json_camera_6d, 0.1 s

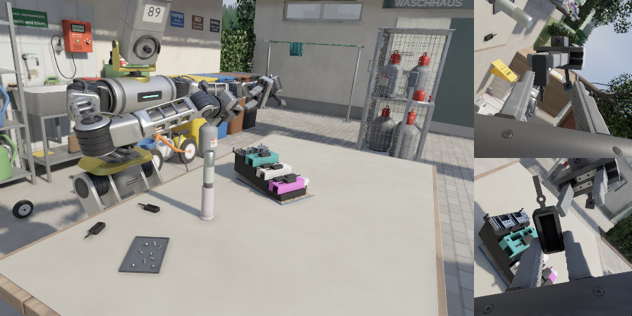R -3 -157 1093, 47 -3 88, 63 -68 -37, 25. L 45 -206 1147, -49 43 -76, 27 -75 -60, 44. Base. Camera 526, 7 -94 -32
{"right": {"position": [-0.003, -0.157, 1.093], "rotation": [-0.613, -0.729, 0.305, 0.631, -0.684, -0.365], "gripper": 0.025}, "left": {"position": [0.045, -0.206, 1.147], "rotation": [0.827, 0.502, -0.254, 0.271, -0.750, -0.603], "gripper": 0.044}, "base": [0.000, 0.000, 0.000]}

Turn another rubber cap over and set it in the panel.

{"right": {"position": [0.018, -0.177, 1.076], "rotation": [-0.679, -0.687, 0.257, 0.538, -0.705, -0.462], "gripper": 0.000}, "left": {"position": [0.045, -0.214, 1.136], "rotation": [0.752, 0.612, -0.245, 0.416, -0.729, -0.543], "gripper": 0.044}, "base": [0.000, 0.000, 0.000]}
